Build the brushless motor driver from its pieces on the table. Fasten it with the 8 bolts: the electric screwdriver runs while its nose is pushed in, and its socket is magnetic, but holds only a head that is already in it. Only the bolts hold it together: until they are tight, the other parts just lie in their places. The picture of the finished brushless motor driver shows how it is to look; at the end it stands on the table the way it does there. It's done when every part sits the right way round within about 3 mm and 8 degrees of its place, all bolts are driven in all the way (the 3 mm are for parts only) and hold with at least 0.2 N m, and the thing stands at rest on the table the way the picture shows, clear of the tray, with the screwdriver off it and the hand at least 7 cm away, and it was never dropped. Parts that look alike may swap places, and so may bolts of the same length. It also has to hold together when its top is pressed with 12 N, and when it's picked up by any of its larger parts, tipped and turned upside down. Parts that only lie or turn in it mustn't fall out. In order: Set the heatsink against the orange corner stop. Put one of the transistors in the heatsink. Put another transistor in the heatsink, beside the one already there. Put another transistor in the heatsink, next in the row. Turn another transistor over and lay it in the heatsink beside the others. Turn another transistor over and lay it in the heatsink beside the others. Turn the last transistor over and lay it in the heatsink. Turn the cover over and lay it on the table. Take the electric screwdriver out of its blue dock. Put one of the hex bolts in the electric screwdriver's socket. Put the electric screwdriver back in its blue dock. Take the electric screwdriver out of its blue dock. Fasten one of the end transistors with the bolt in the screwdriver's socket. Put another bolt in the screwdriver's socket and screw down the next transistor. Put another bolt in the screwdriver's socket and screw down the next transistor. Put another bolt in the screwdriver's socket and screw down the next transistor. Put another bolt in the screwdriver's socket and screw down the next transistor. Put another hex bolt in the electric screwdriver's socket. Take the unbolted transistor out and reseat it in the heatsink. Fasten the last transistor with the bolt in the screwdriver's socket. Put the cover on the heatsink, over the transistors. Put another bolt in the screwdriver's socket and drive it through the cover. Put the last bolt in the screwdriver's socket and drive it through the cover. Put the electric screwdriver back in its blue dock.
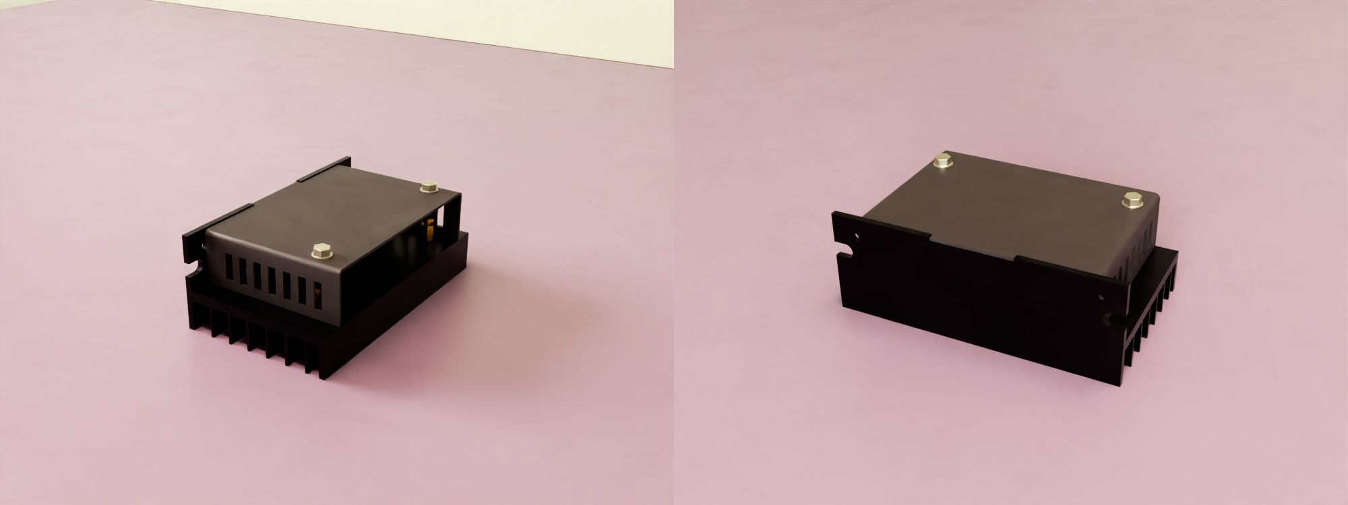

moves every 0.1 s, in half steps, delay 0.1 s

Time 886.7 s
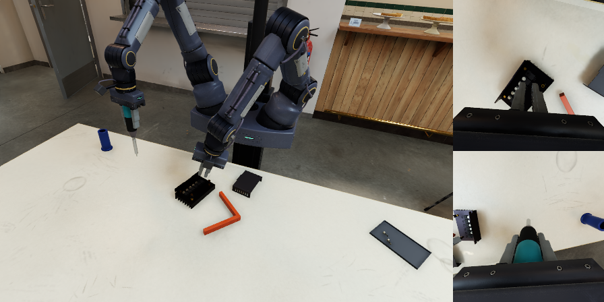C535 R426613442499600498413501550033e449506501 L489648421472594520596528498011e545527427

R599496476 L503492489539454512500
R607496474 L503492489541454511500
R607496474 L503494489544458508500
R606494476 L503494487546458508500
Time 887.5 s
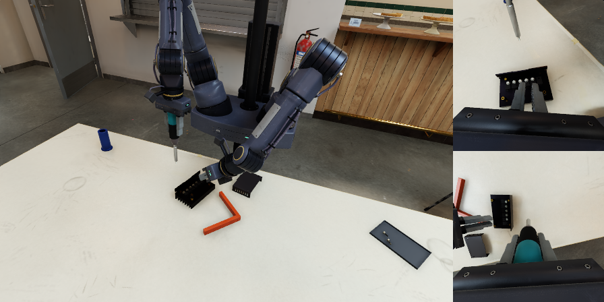C535 R464612433499600498413500550033e459504494 L490645416442570542572518567011e565542409

R583510479 L496530499527482501500
R562528485500500500500 L493546504
R537544492 L491550507
R516552498 L491544507
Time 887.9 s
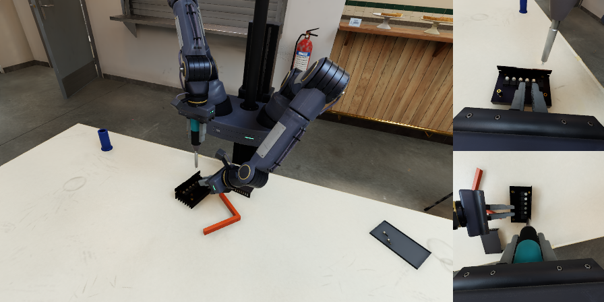C535 R483614428499600498413500550033e466505485 L489650414434558548559500581011e567552404

R503544503 L495532505
R499526502 L499520502
R499510502 L499510502
hold
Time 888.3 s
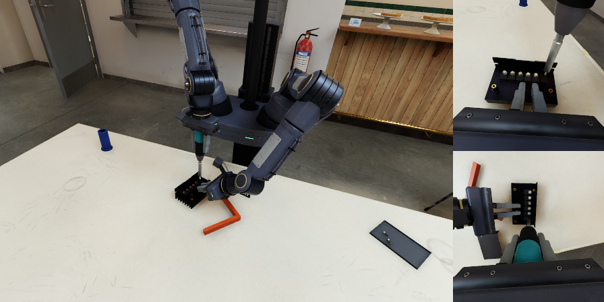C535 R487625427499600498413500550033e469508478 L488658415434558548559500581011e565558402

R499500502 L501504504
hold
hold
hold
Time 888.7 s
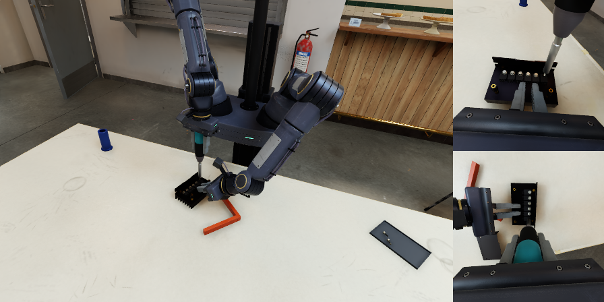C535 R486625427499600498413500550033e469508477 L488658415434558548559500581011e565558402

hold
hold
hold
hold
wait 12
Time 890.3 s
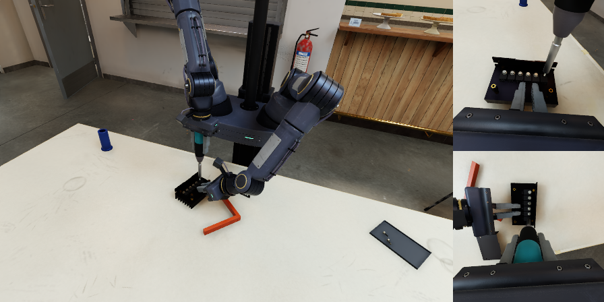C535 R486625427499600498413500550033e469508477 L488658415434557548559500581011e565558402

hold
hold
hold
hold
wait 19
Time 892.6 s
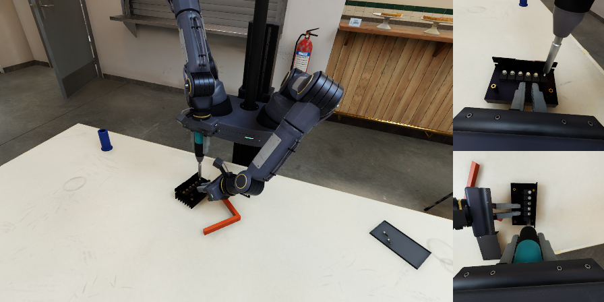C535 R486625427499600498413500550033e469508477 L488658415434557548559500581011e565558402

hold
hold
hold
hold
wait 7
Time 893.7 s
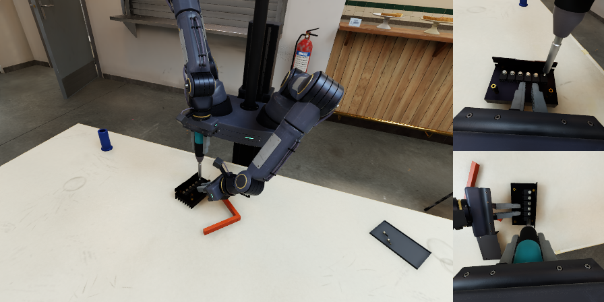C535 R486625427499600498413500550033e469508477 L488658415434557548559500581011e565558402

R501500502
R499500504
R497502505
hold
R501500502
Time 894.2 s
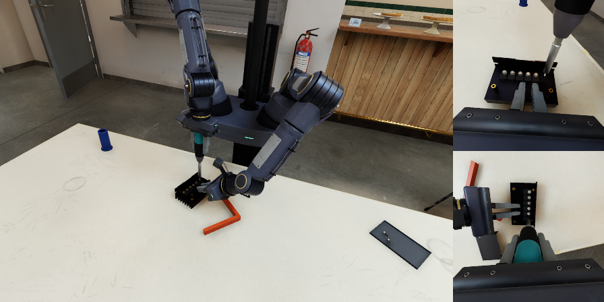C535 R486626427499600498413500550033e469508477 L488658415434557548559500581011e565558402

hold
R501498502
hold
hold
R500500500
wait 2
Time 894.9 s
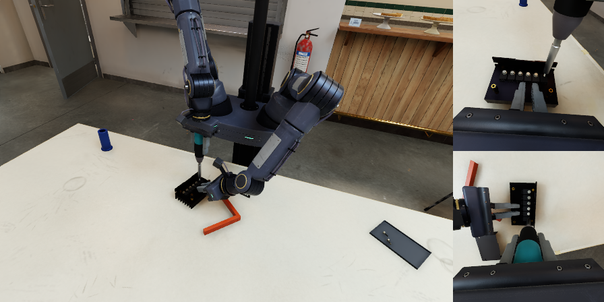C535 R486627427499600498413500550033e469509477 L488658415434558548559500581011e565558402

L501498502500500500500
hold
hold
hold
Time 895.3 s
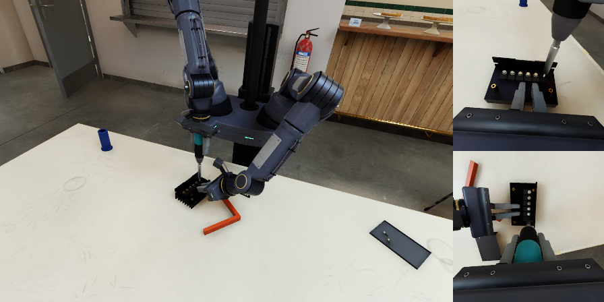C535 R486627427499600498413500550033e469509476 L488658415434557548559500581011e565558402

hold
hold
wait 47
R499496502
hold
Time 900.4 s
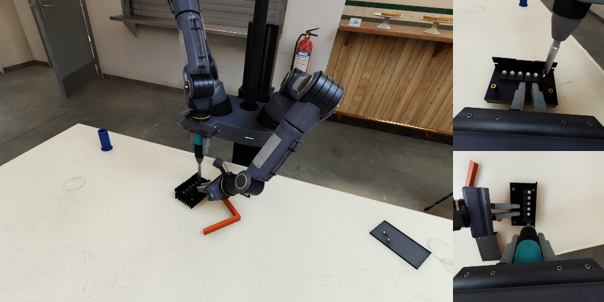C535 R486627427499600498413500550033e469509476 L488658415434557548559500581011e565558402

hold
R500498500
hold
R501500502
hold
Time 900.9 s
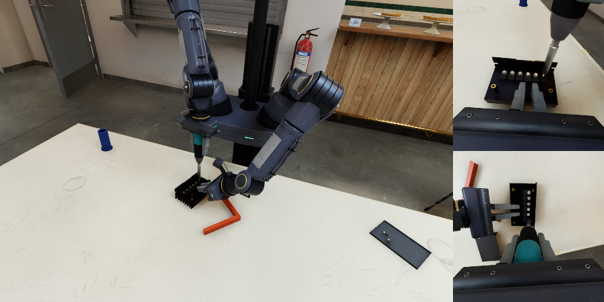C535 R486627427499600498413500550033e469509476 L488658415434557548559500581011e565558402

R501500502
hold
hold
R501498502
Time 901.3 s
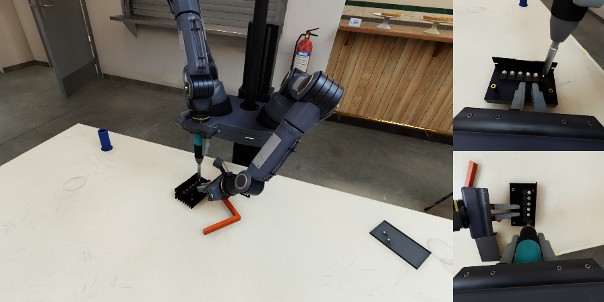C535 R486627427499600498413500550033e469509476 L488658415434557548559500581011e565558402

hold
R501500502
hold
hold
